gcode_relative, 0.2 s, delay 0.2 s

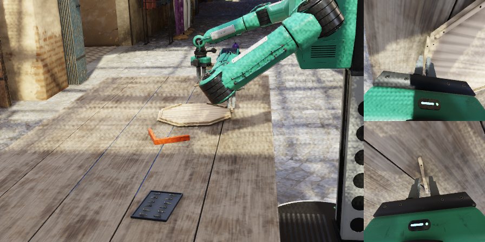R 575 -649 33, 0 0 -100, -81 58 0, 24. L 384 -109 41, -1 0 -100, 99 13 -1, 8. Base. Camera 268 1773 589, 17 -94 -31, -99 -16 -5

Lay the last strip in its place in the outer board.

T1 G91 G1 X0.2 Y-0.4 Z-6.9
T2 G91 G1 X6.0 Y1.0 Z-5.1 A0.0 B0.0 C0.0 S0.0
